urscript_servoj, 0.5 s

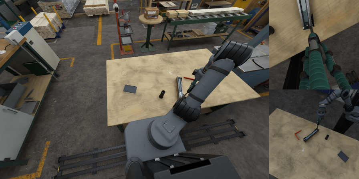R joints 61 -10 33 102 -14 51 -79, 374 -434 229, 1 -1 -100, 24 -97 1, 31. Torso joints 823. Base. Camera 10 156 885, 55 -10 -83, -18 -98 0
servoj([1.0717, -0.1813, 0.5686, 1.7840, -0.2428, 0.8956, -1.3750])
rq_move(194)
set_torso([0.823])
set_base([0.000, 0.000, 0.0000])

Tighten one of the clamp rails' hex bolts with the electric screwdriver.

servoj([1.0713, -0.1805, 0.5777, 1.7837, -0.2405, 0.8859, -1.3733])
rq_move(255)
